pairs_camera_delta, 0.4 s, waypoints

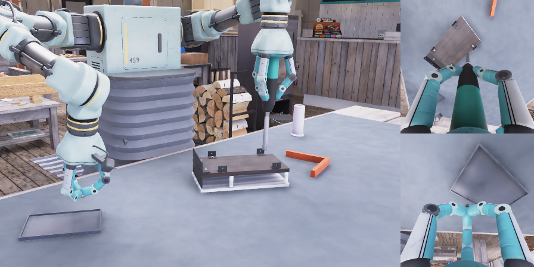R -252 129 831, -16 91 39, -95 -3 -32, 0, tips 0 -8 132, 7 4 132, -6 3 132. L 161 -94 940, -3 96 26, 100 3 0, 21, tips 0 19 146, 15 -9 146, -17 -9 146. Base. Camera 389, 1 -96 -26

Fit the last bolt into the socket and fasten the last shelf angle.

R: position x=+65 y=-71 z=+31 rotation rx=+5.2 ry=-7.9 rz=-21.7 grip=+1 thumb thumb_x=+0 thumb_y=+3 thumb_z=-2 index index_x=-4 index_y=-3 index_z=-3 middle middle_x=+4 middle_y=-2 middle_z=-2 | L: position x=-79 y=-25 z=-21 rotation rx=-0.3 ry=-1.8 rz=+6.4 grip=-15 thumb thumb_x=-2 thumb_y=-23 thumb_z=-13 index index_x=-26 index_y=+15 index_z=-18 middle middle_x=+31 middle_y=+18 middle_z=-24 | base forward=+0 left=+0 turn_left=+0.0
